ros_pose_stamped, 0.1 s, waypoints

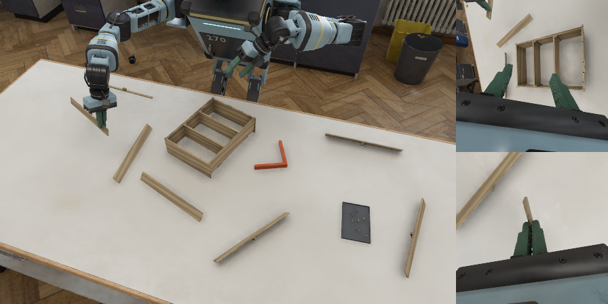R 736 -295 155, 28 -7 -96, 85 -44 28, 4. L 485 170 330, 28 -61 -74, -66 44 -61, 65. Base. Camera 1495 512 1107, -62 -23 -75, -33 94 -2
right_pose: {position: {x: 0.7358, y: -0.2947, z: 0.1550}, orientation: {x: 0.843, y: 0.518, z: 0.103, w: 0.104}}
right_gripper: {position: 0.0038}
left_pose: {position: {x: 0.4853, y: 0.1700, z: 0.3303}, orientation: {x: -0.389, y: 0.849, z: -0.359, w: 0.000}}
left_gripper: {position: 0.0645}
base: {forward: 0.0000, left: 0.0000, turn_left: 0.000}

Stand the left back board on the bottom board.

right_pose: {position: {x: 0.7126, y: -0.2552, z: 0.1759}, orientation: {x: 0.870, y: 0.482, z: 0.103, w: 0.014}}
right_gripper: {position: 0.0000}
left_pose: {position: {x: 0.4822, y: 0.1577, z: 0.3313}, orientation: {x: -0.266, y: 0.896, z: -0.351, w: 0.049}}
left_gripper: {position: 0.0585}
base: {forward: 0.0000, left: -0.0004, turn_left: 0.000}
